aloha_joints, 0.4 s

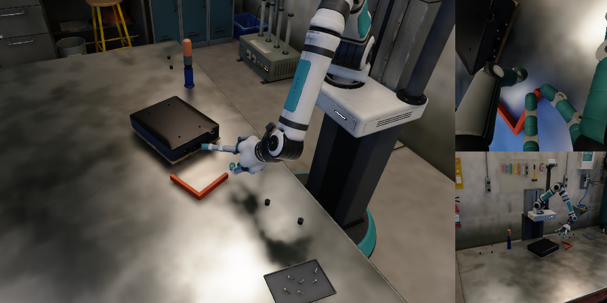R joints -32 37 115 -51 60 -8, 497 78 72, 16 -70 -70, 24 71 -66, 28, tips 0 -22 147, 112 -36 129, 13 17 147, -13 18 147, -112 -36 130. Torso joints 623. Base. Camera 869 767 773, -34 -68 -65, -91 42 2
[-0.563, 0.649, 2.006, -0.895, 1.042, -0.136, 0.17, 0.000, -0.022, 0.147, 0.112, -0.036, 0.129, 0.013, 0.017, 0.147, -0.013, 0.018, 0.147, -0.112, -0.036, 0.130, 0.623, 0.000, 0.000, 0.000]

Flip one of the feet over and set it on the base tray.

[-0.526, 0.574, 1.960, -0.545, 0.885, -0.158, 0.17, 0.000, -0.022, 0.147, 0.112, -0.037, 0.130, 0.012, 0.017, 0.147, -0.013, 0.018, 0.147, -0.112, -0.036, 0.130, 0.623, 0.000, 0.000, 0.000]
